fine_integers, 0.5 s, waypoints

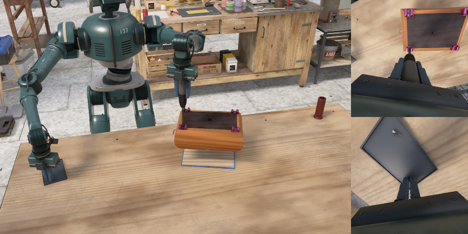R 583 -329 17, 0 0 -100, 27 96 0, 6. L 591 250 348, 1 0 -100, 54 84 0, 32. Base. Camera 1783 12 994, -84 15 -53, 19 98 -3
58306,-32929,1670,-4314,-31105,68,587,59116,24961,34794,8741,30072,-30,3191,0,0,0

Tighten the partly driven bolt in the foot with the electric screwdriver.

58366,-32906,1570,-4322,-31076,71,16,59182,25046,33993,8748,30175,-16,0,-2,21,1
